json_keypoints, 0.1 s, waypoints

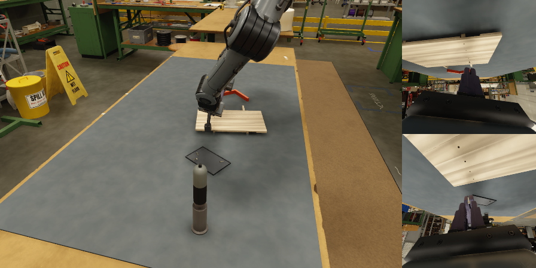R 316 -9 127, 13 64 -75, -99 0 -17, 14. L 320 16 96, 11 -76 -64, 98 0 18, 2. Base. Camera 94 991 626, 23 -81 -54, -96 -28 1
{"right": {"points": [299.8, -85.7, 217.0, 332.7, -8.6, 129.4, 299.2, -8.5, 123.6]}, "left": {"points": [306.4, 107.4, 172.0, 330.7, 15.9, 97.5, 309.5, 15.9, 93.8]}, "base": [0.0, 0.0, 0.000]}

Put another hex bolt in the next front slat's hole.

{"right": {"points": [300.2, -79.2, 210.1, 332.8, -2.5, 122.1, 299.3, -2.4, 116.4]}, "left": {"points": [306.7, 106.7, 173.3, 330.0, 16.0, 97.4, 310.2, 16.1, 94.0]}, "base": [0.8, 0.6, -0.001]}
